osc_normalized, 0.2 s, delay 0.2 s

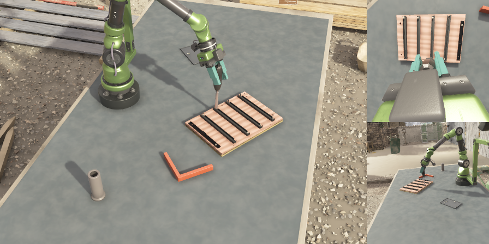R 423 1 174, 43 -19 -88, -41 -91 0, 34. Camera 716 -1380 1203, -23 71 -66, 96 29 -2

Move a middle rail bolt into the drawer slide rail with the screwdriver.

[-0.016, -0.002, -0.006, 0.000, 0.000, 0.000, 1.00]
